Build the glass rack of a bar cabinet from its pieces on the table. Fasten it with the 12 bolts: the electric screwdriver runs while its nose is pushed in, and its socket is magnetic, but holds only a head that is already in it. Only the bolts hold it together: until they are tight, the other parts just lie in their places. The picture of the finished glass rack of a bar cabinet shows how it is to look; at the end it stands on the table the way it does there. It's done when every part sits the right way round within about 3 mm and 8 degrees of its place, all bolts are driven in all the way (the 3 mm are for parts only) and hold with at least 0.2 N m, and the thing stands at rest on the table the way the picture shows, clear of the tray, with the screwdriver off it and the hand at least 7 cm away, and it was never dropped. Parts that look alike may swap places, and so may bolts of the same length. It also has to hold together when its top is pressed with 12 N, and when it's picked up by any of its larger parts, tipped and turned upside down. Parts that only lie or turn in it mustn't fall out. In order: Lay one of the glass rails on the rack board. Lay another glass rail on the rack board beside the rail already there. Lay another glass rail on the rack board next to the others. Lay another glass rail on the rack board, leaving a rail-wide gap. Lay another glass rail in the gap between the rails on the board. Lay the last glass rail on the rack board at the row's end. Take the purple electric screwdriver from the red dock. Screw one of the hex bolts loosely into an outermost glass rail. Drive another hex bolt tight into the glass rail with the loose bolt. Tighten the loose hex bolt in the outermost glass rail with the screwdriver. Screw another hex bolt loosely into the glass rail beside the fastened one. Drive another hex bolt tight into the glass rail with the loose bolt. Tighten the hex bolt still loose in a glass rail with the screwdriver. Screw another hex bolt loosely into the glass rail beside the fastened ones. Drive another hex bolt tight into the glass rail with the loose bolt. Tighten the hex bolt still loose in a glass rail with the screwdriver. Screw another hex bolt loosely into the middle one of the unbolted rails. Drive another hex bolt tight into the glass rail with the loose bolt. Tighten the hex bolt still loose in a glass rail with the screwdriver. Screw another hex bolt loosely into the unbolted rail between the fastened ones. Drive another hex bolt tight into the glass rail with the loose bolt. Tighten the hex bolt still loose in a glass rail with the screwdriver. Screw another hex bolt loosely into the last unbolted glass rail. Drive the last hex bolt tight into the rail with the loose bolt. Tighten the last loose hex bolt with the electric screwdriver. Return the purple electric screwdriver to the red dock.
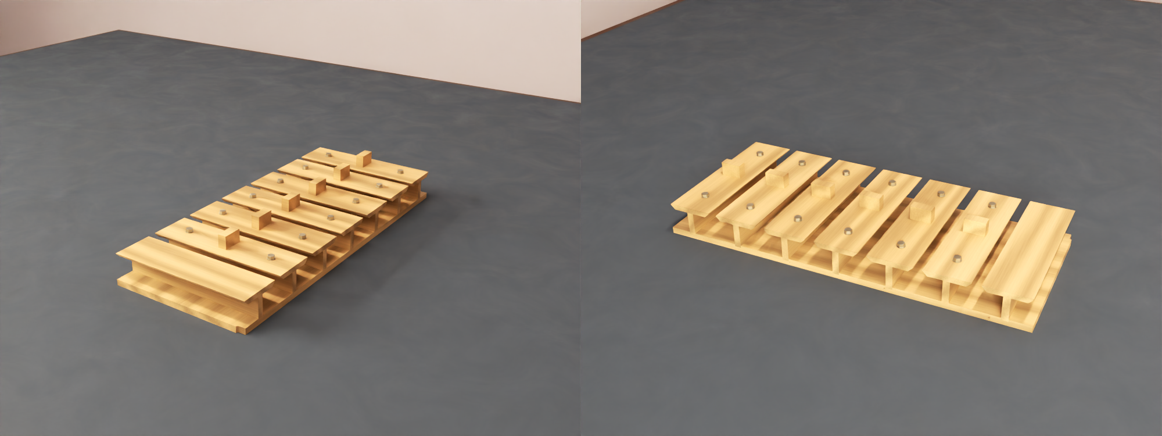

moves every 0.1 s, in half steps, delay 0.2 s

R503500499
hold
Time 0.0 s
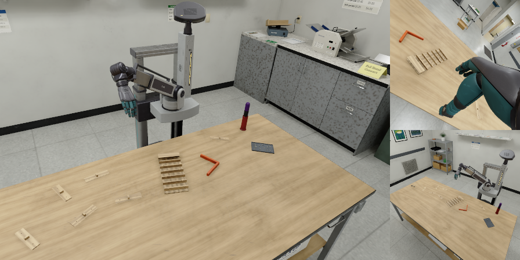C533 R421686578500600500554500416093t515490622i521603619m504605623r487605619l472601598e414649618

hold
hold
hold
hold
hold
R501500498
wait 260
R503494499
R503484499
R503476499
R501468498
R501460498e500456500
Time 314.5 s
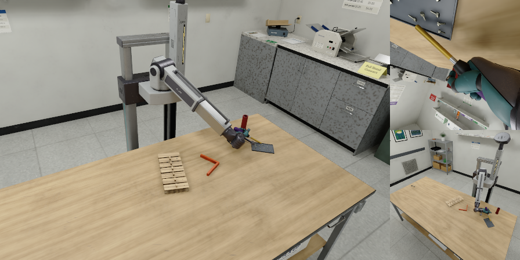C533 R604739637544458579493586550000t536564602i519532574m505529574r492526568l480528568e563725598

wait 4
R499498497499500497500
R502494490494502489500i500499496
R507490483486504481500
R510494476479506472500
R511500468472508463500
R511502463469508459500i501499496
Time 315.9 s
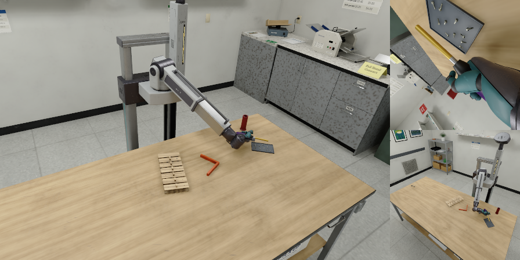C533 R608740628533467588534592521000t536564602i519532573m505529574r492526568l480528568e561721593

R513500464461504464500
R512500466460502466500r500500495
R510498465458500465500
R510498465457500467500
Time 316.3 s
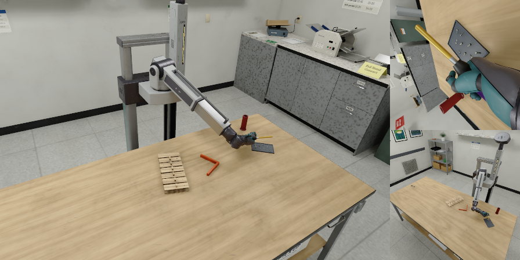C533 R611741620528485595559580495000t536564602i519532573m505529574r492526568l480527568e560718590

R511498468457500469500
R511496468454498470500
R511496468453498472500
R510498470454498475500
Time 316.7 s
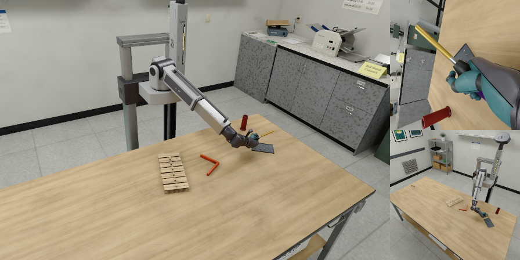C533 R614742613526510596578557473000t536564602i519532573m505529574r492526568l480527568e559714588

R510498470454496475500
R510498470452494476500
R510498472451494477500i501498496
R510498472450494479500
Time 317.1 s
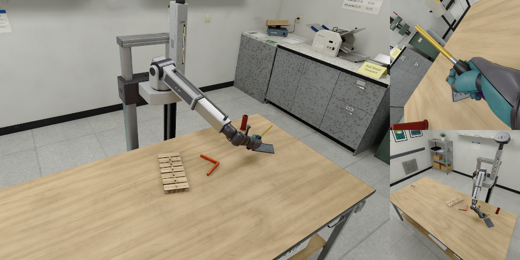C533 R617742606528537589588528461000t536564602i519532573m505529574r492526568l480527568e559710587

R510498472449494481500
R510498472451492482500
R510498472450492484500
R510500472448492485500i501499496
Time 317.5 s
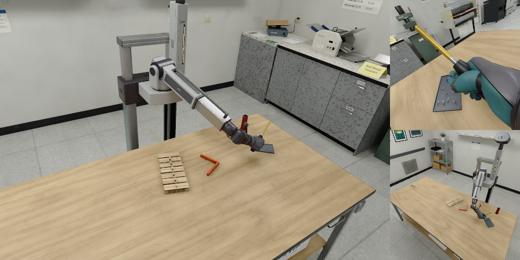C533 R619743600531563571592498461000t536564602i519531574m505529574r492526568l480527568e559707588

R511500474449492487500
R511500474448490489500
R510500472448490489500r499501494
R510502472447490491500
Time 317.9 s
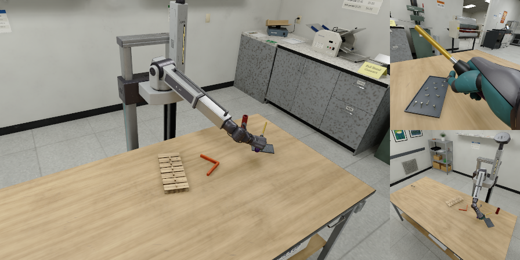C533 R622745593535582545593475473000t536564602i519531574m505529574r492526568l480527568e560704590

R509502473448490494500
R511502474448490496500i501500496l502501486
R511504474448488496500
R510510472447488497500r500501494
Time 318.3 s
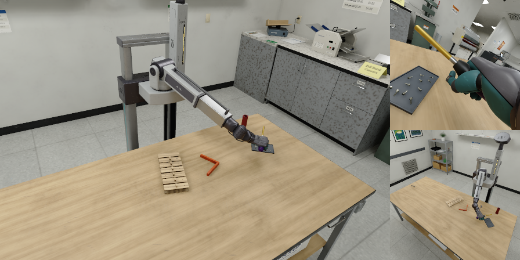C533 R625746586538591513592462494000t536564602i519531574m505529574r491526568l480527568e561703592

R510518472448490500500
R510532476454490501500
R508544482462492502500
R503542488478496502500
